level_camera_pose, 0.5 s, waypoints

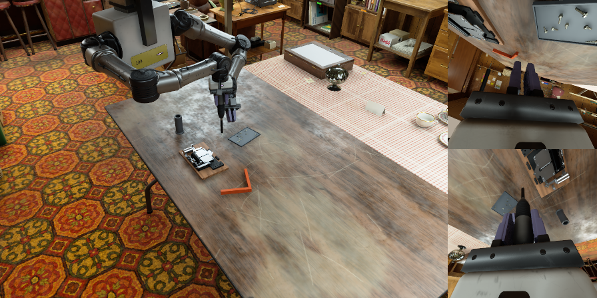R -30 778 1335, 0 100 0, -99 0 -16, 32. L 16 961 1466, 10 72 -69, 93 18 32, 10. Base. Camera 1083, -1 62 79, 100 2 0
R493694584500600500401500484032 L504740617510572431593518532010 B500500500

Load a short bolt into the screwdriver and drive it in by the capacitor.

R484706559500600500401500484000 L513745620518588456562524574010
